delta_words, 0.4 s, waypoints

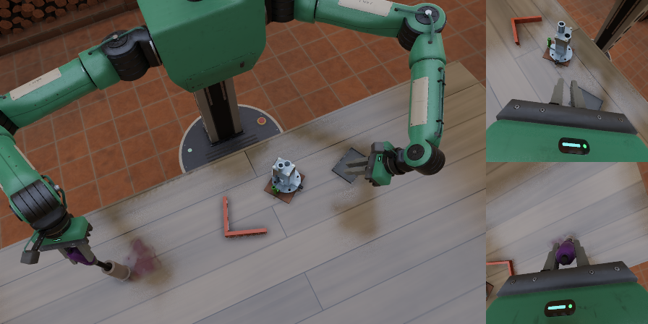R -473 813 177, 5 93 -35, -99 1 -14, 28. L 224 904 434, -67 70 25, 35 0 94, 15. Camera 1062, -8 88 46, 100 9 0

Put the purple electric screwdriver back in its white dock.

R right 3 down 54 away 1 tipaway 0 close 28 L right 0
